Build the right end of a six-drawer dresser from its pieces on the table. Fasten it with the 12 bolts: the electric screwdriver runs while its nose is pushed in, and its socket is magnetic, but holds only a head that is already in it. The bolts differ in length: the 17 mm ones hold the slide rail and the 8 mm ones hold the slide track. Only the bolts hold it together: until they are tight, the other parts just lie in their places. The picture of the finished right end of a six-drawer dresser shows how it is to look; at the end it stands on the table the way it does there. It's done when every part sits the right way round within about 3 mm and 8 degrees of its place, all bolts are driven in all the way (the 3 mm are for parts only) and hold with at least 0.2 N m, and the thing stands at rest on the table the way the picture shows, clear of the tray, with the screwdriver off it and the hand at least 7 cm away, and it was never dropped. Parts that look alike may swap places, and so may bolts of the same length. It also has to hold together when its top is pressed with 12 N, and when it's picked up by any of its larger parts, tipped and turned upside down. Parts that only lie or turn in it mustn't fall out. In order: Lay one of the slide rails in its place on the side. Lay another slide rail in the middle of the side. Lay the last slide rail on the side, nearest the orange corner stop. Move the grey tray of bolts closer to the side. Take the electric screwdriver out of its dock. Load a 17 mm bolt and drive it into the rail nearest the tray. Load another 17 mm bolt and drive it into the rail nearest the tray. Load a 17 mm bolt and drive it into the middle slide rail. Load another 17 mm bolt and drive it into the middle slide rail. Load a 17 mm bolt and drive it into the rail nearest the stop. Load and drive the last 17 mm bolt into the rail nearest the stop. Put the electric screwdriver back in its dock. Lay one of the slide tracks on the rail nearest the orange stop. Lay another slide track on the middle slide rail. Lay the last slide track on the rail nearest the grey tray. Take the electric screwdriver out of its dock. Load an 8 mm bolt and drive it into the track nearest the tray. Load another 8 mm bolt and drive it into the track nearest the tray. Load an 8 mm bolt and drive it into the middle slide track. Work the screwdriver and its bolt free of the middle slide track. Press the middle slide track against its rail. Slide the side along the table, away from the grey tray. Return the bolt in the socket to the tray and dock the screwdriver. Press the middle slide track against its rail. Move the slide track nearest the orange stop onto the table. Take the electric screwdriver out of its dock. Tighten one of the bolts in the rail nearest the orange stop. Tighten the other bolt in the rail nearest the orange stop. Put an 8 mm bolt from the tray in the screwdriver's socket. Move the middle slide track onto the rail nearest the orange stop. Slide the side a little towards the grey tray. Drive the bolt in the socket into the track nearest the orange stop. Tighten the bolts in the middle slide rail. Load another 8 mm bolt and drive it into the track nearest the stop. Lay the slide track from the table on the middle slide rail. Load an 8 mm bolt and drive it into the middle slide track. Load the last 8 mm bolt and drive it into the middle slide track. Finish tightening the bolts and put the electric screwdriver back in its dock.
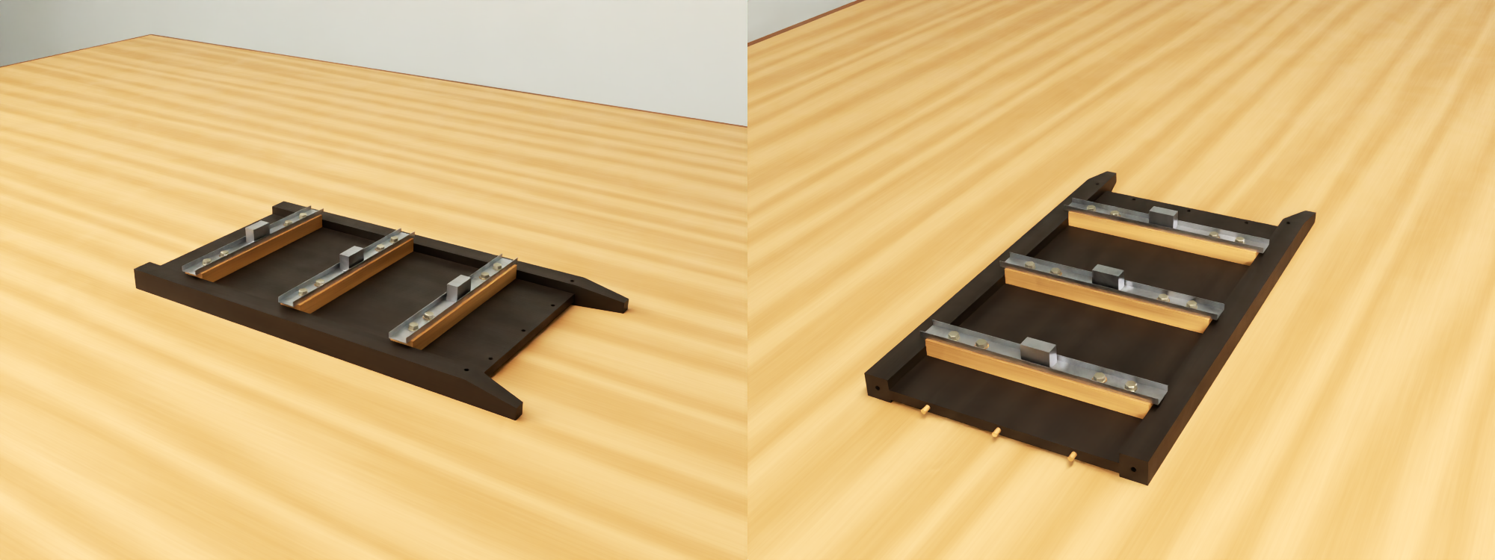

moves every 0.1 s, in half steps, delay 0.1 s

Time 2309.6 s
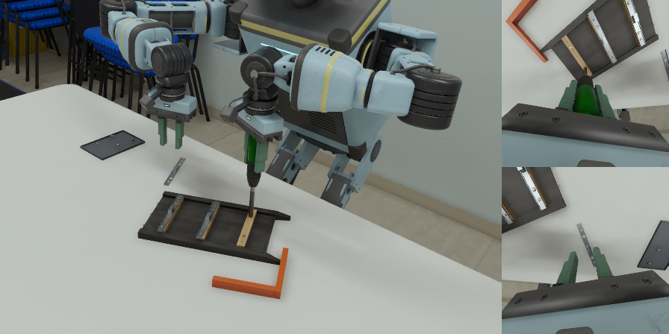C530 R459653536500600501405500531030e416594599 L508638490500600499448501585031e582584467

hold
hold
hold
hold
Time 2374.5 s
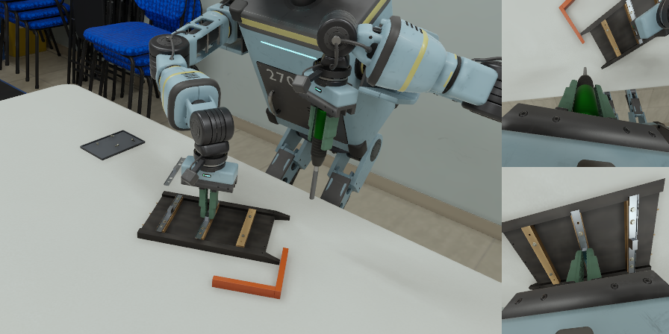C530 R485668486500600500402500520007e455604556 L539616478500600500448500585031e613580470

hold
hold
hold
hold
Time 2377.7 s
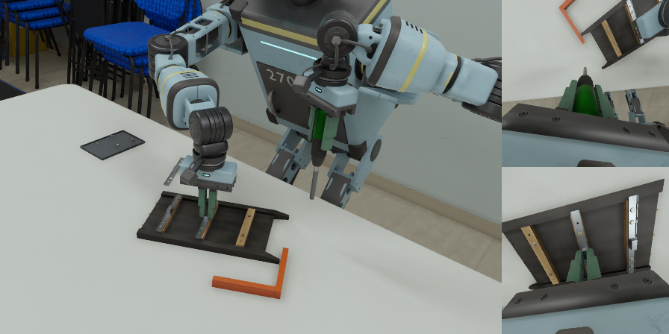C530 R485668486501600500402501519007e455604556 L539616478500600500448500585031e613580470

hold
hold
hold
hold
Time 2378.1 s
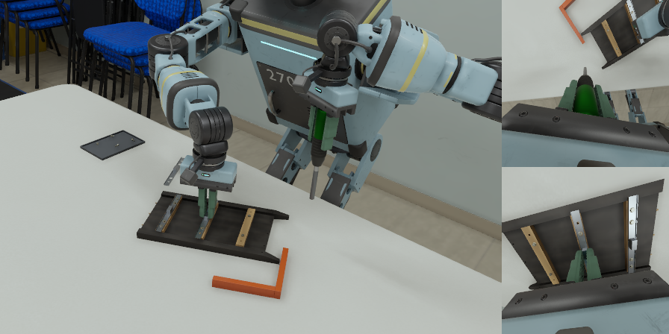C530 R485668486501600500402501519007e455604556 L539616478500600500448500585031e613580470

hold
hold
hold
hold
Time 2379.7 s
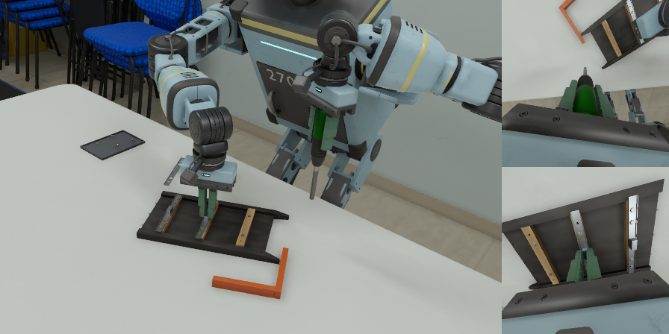C530 R485668486501600500402500519007e455604556 L539616478500600500448500585031e613580470

hold
hold
hold
hold
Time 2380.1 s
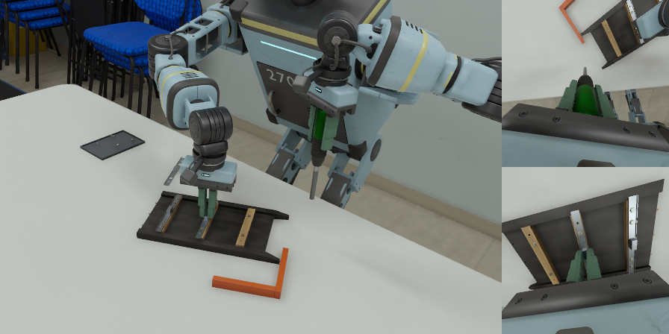C530 R485668486501600500402500519007e455604556 L539616478500600500448500585031e613580470

hold
hold
hold
hold
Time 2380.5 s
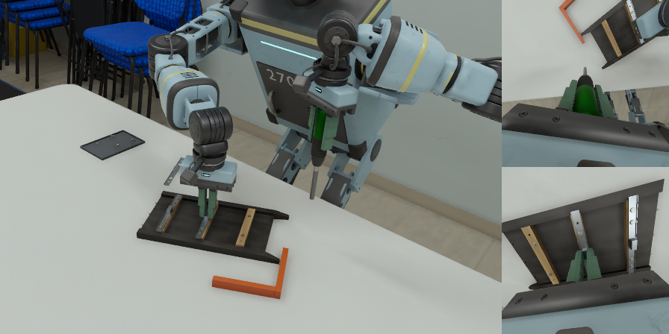C530 R485668486501600500402500519007e455604556 L539616478500600500448500585031e613580470

hold
R498498501500500500513
hold
hold
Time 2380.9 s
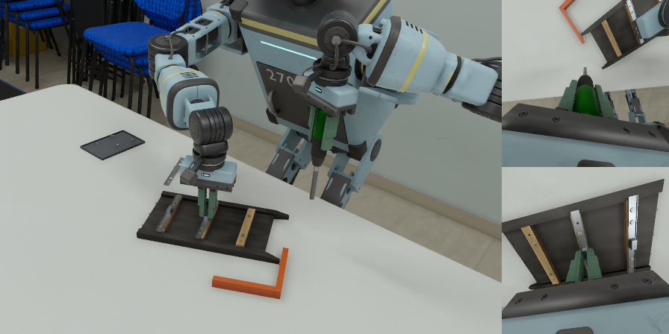C530 R485668486500600500402500519016e454604556 L539616478500600500448500585031e613580470

hold
hold
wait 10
R500494497500500500530
R499482493
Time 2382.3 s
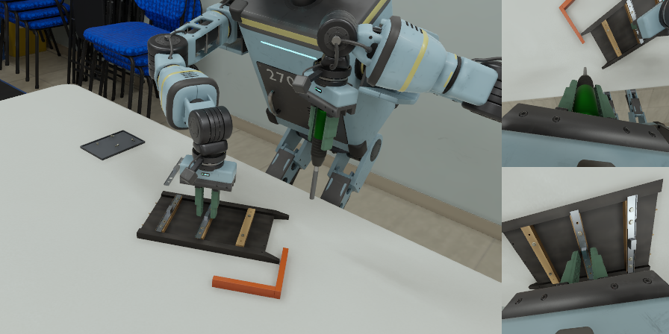C530 R485668486501600500402500519020e454604557 L539616478500600500448500585031e613580470

R498482484
R495496474
R495506474
R497506487500502500500
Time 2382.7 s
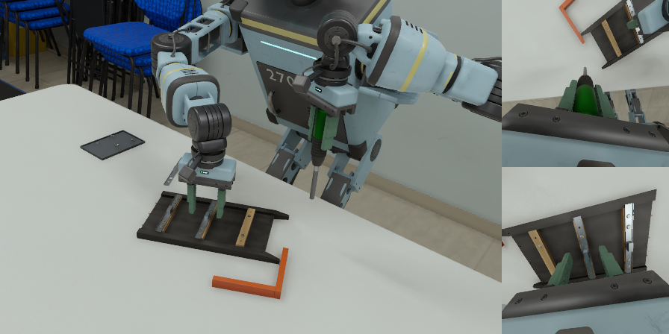C530 R484665483501600500402501519050e458603555 L539616478500600500448500585031e613580470

hold
hold
R500500500
hold
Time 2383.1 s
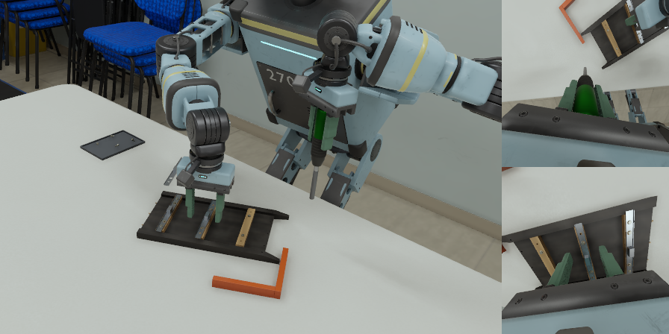C530 R484666481501600500402501520050e460603554 L539616478500600500448500585031e613580470

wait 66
R497492502
R490476510500502500500
R477470529500506500460
R459478555500514500460
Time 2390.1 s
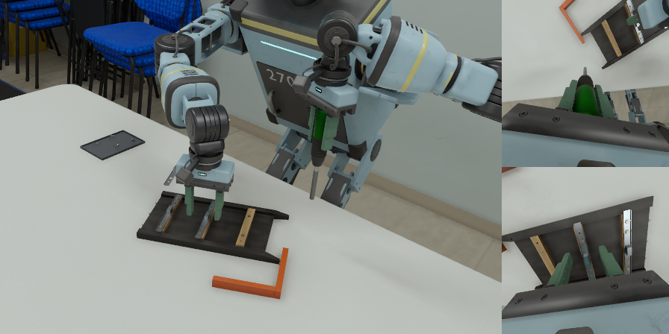C530 R483664482501600500402500520050e458602554 L539616478500600500448500585031e613580470

R444490574500518500460
R439498581502520499472e409488566
R439500584502520499500
R439498584502520499500
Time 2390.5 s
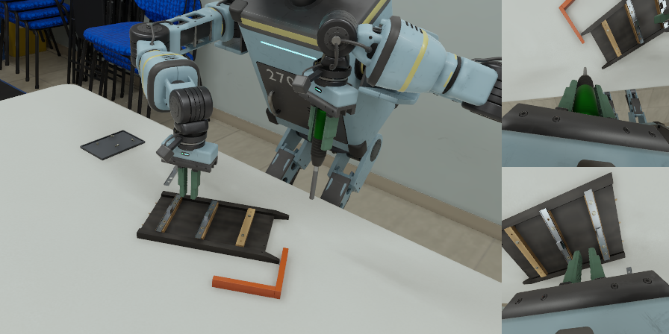C530 R472661496500600500405500532008e440600566 L539616478500600500448500585031e613580470

R437498582500520500500
R435500579503520500500
R435502576503520500500
R435502579502520499500
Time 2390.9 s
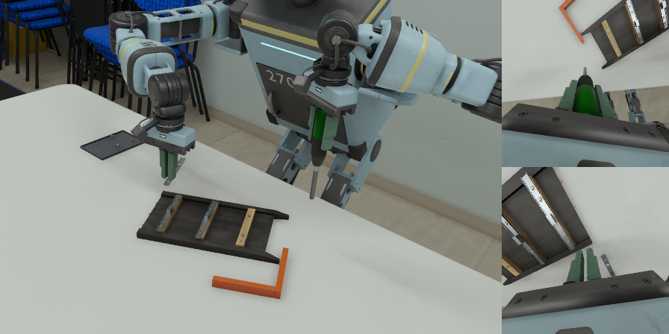C530 R459661513500600500411500545007e425599582 L539616478500600500448500585031e613580470

R433500580500520500500
R432496579500520500500
R435496579502520499500
R436500581502520499500e475492591
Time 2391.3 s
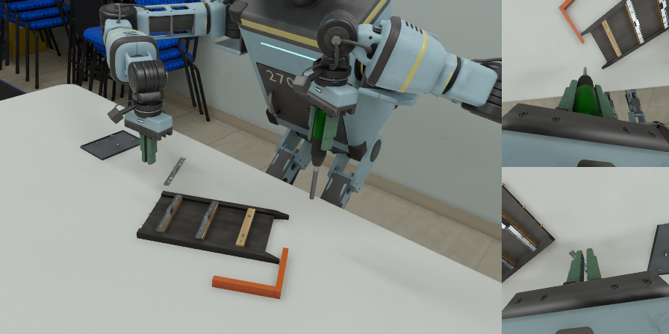C530 R444661530500600500419500558007e415598601 L539616478500600500448500585031e613580470

R436502581501520502500
R434496578501520502500
R435496579502520499500
R437496582502520499500
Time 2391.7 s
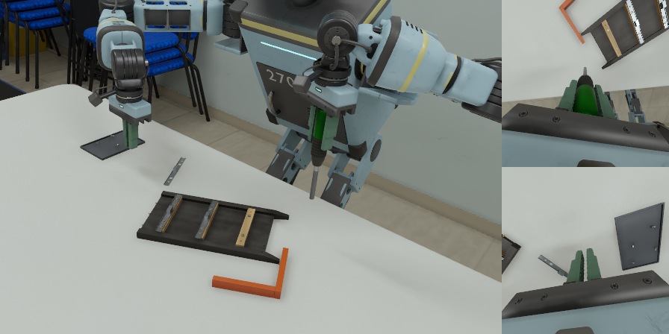C530 R430660547500600500429500570007e411597621 L539616478500600500448500585031e613580470

R439502581500520500500
R444512574500518500500
R459526555501514502500
R480538526
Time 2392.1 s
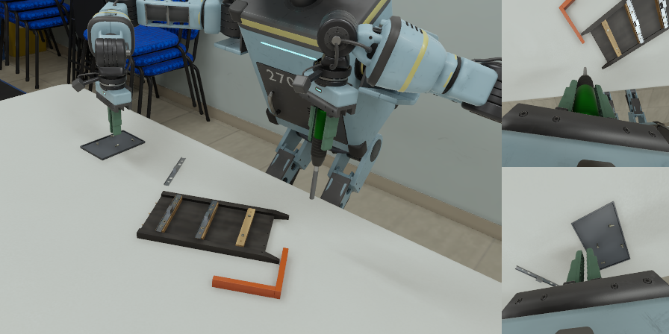C530 R417661564501600500439501580007e411598641 L539616478500600500448500585031e613580470

R497534505
R500518500
R500504500
hold
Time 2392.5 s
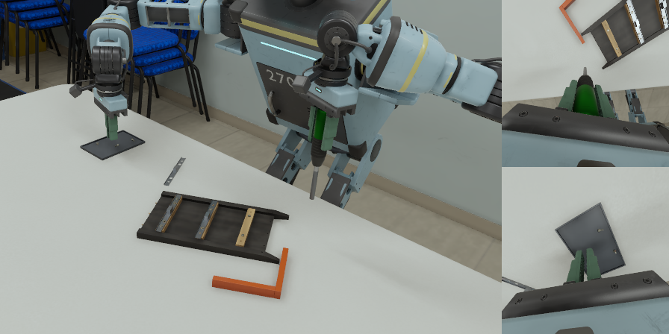C530 R415667567500600500442500581007e412600643 L539616478500600500448500585031e613580470

hold
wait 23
R500506500
R500510500e499496498
R500512503
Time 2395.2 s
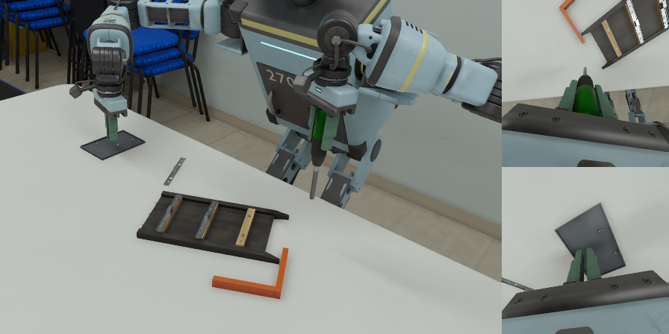C530 R415668568500600500442500581007e412600643 L539616478500600500448500585031e613580470

R500510503
R500512503
R500512503
R500510503
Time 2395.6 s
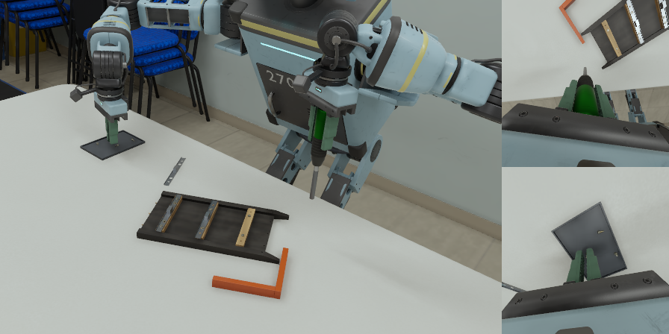C530 R415671568500600500442500581007e412600643 L539616478500600500448500585031e613580470

R500510503
R501510502
R500510500
R500508500
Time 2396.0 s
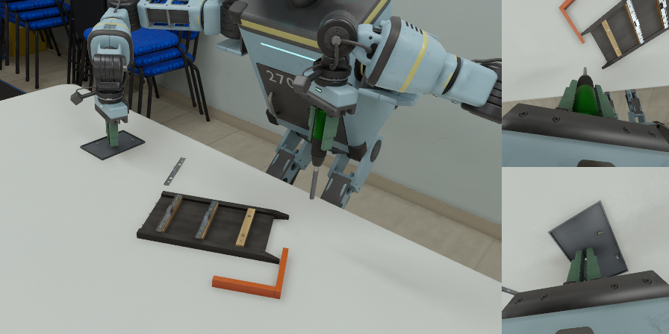C530 R415673568500600500442499581007e412601643 L539616478500600500448500585031e613580470

R498508501
R500508500
R500506500
R500504500
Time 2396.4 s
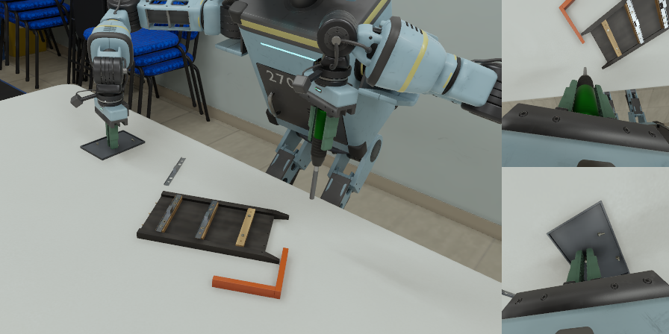C530 R415675568500600500442500581007e412601643 L539616478500600500448500585031e613580470

R501504502
R501506502
R500500500
hold
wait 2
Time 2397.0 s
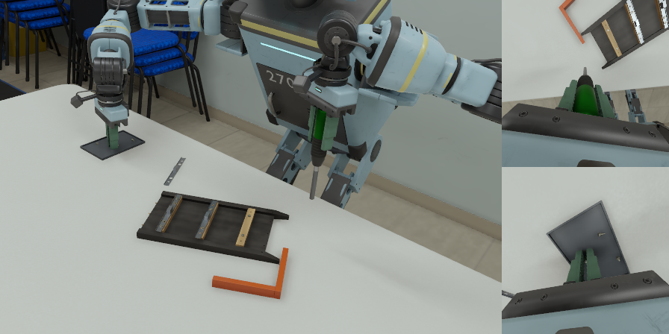C530 R415675568500600500442500581007e412602643 L539616478500600500448500585031e613580470

hold
hold
hold
hold
R500500500500500500493
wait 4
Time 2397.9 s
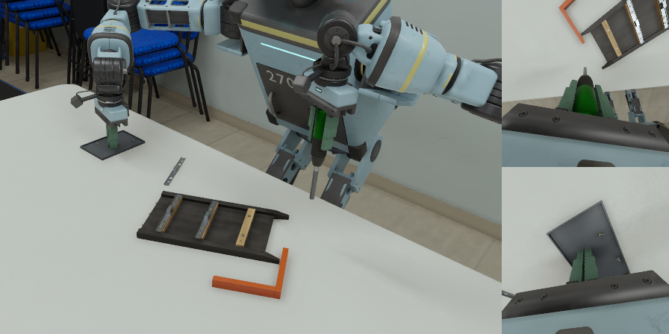C530 R415675568500600501442499581001e412602643 L539616478500600500448500585031e613580470

hold
hold
R500496500
R500490500
R501484502
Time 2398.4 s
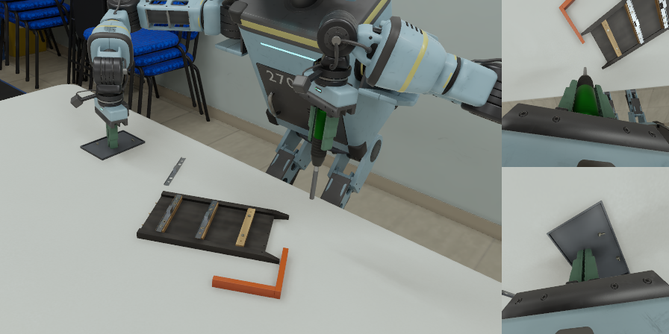C530 R415674568500600500442499581002e412601643 L539616478500600500448500585031e613580470

R501482502
R500484500
R500488500
hold
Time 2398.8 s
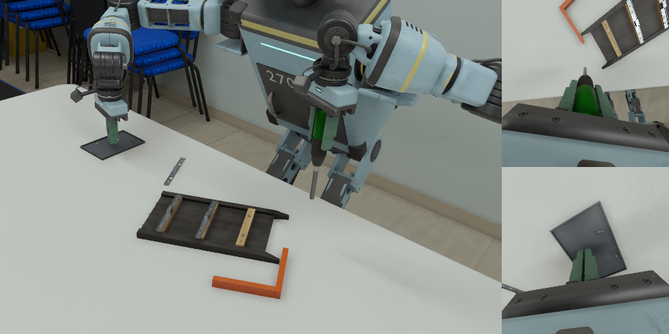C530 R415671568500600500442500581002e412600644 L539616478500600500448500585031e613580470

R500498500
hold
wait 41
R500490500 L494498505
R501470502499500498500 L481496518
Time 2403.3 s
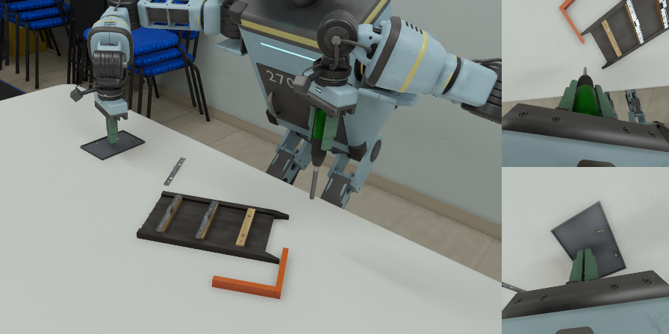C530 R415670568500600501442499581002e412600644 L539616478500600500448500585031e613580470

R515452493494510489500 L463492534
R546444474483530472500 L447488552
R573444458474548454500 L436484561
R591448451470558439500 L432482566e419470500
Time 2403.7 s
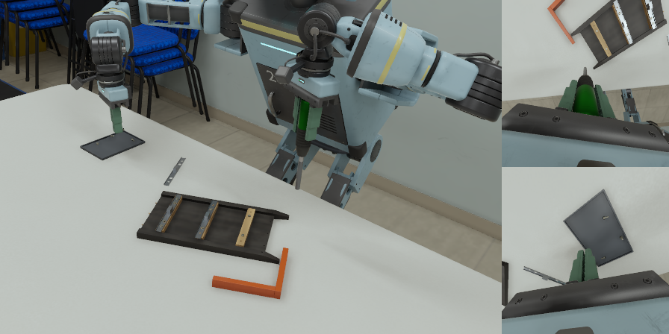C530 R422660565513599491455514588002e412598646 L530614486500600500448500585031e604578469

R597452449474560429500e508504529 L432482569
R600454449479556422500 L429484566
R600458446484552421500 L425484564
R602472448491544421500 L424484565
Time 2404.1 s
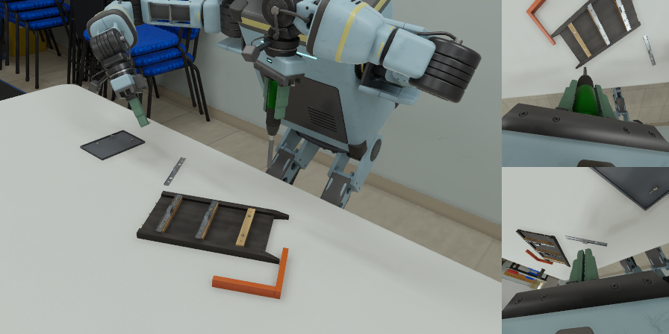C530 R443649554550578462510538592002e414599651 L514611500500600500448500585031e586571470

R600476446495538422500 L424478565
R600484446498530426500e497538477 L428480567
R600490447500524429500 L434486562
R598494446501518433500 L446494550e438482534
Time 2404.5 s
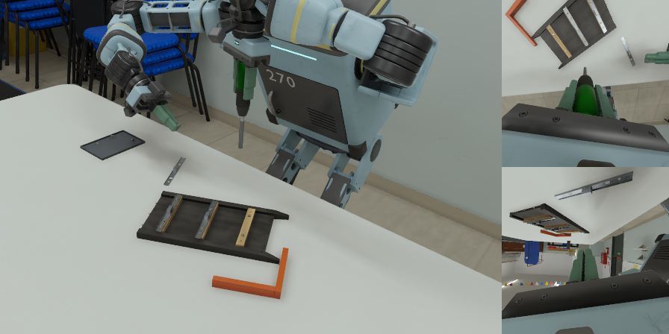C530 R464645543572542445551523583002e414606649 L498607515501600500448500585031e566567475

R593498447501514443500 L457498542
R586504450500508462500 L466502534
R575508456500504477500 L472504529
R557510465 L477504523500500500500
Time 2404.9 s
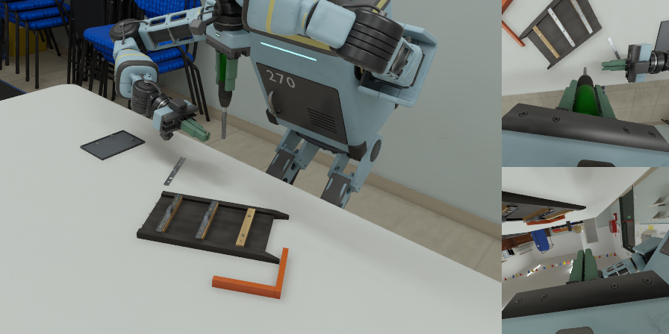C530 R483644532578516439561501579002e415620638 L489607523500600500448500585031e554564482

R535508477 L484502515
R515504490500500500500 L493500508
R503502498
hold
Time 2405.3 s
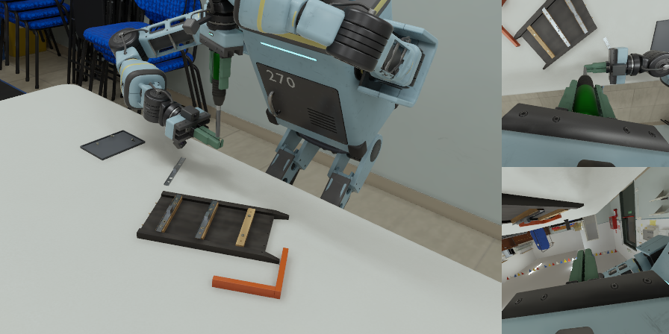C530 R489646528578514439562500579002e416625631 L487608526500600500448500585031e550564484

hold
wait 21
L502498503
L507498505
L508500507
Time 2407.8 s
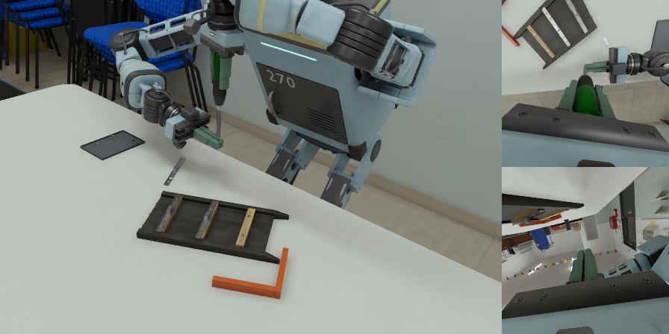C530 R489646527578514439562500579002e416625631 L487608526500600500448500585031e550564484

L507504505
hold
hold
hold
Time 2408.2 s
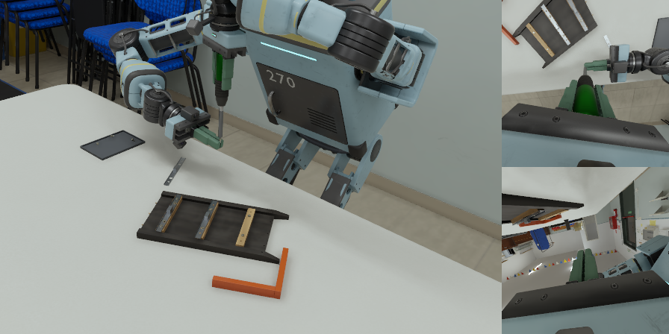C530 R489646527578514439562500579002e416625631 L488608527500600500448500585031e551565484

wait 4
L501500502
hold
L500498500
hold
hold
hold
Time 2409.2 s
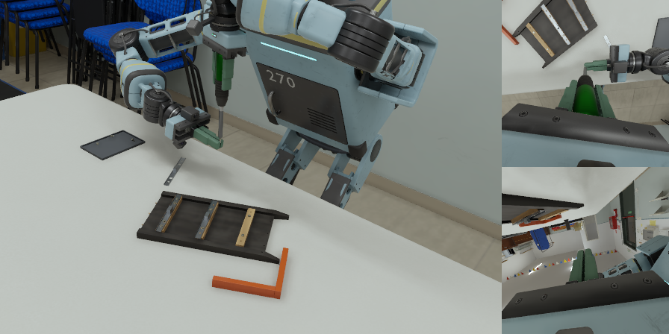C530 R489646527578514439562500579002e416625631 L488608527500600500448500585031e551565484

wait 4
L500500500
L500504500
L500506500
L500506500
L500508500
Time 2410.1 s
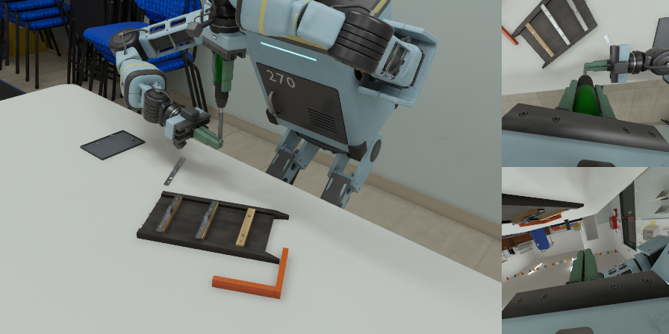C530 R489646527578514439562500579002e416625631 L488610527500600500448500585031e550565483

L500510500
L500514500
L500514500
R502494499499500498500 L500514500
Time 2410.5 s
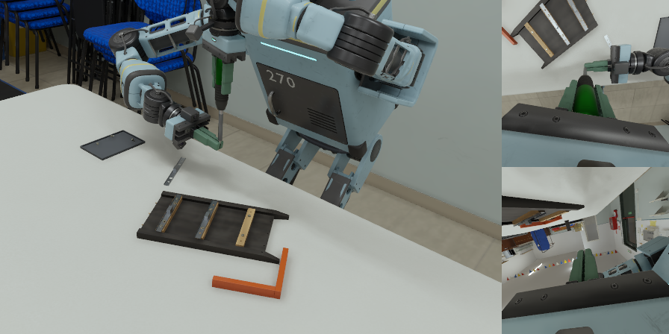C530 R489647528578515439562500579002e416625631 L488611527500600500448500585031e550566483

hold
R501494502 L500510500
hold
L502506499
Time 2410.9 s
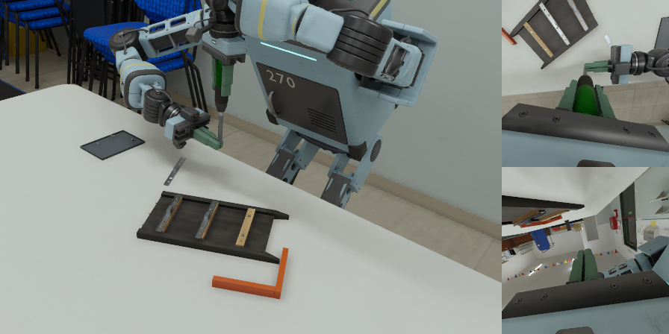C530 R489646528578514439562500578002e416625631 L488612527501600500448500585031e550567483

L502502499
L500498500
L500496500
L499494498
